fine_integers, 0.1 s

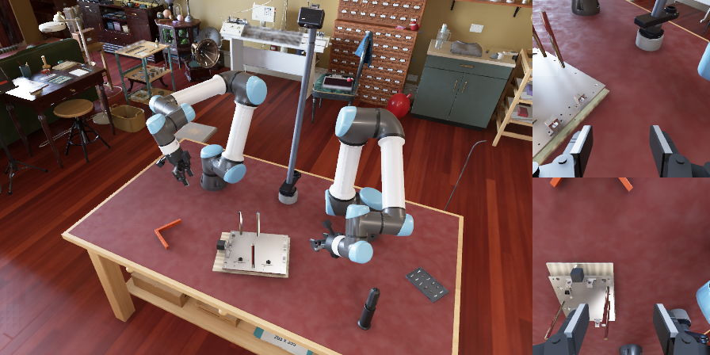R 395 -325 302, -12 32 -94, -94 -34 0, 62. L 357 279 163, -52 -63 -58, -80 60 6, 56. Camera 1371 488 1252, -72 -33 -61, -42 91 2
39464,-32520,30183,-23838,16732,4206,6217,35741,27900,16291,10271,-19683,4513,5557

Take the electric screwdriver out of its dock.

39465,-32517,30184,-23855,16740,4199,6217,36276,33290,16557,10769,-18398,5602,5902
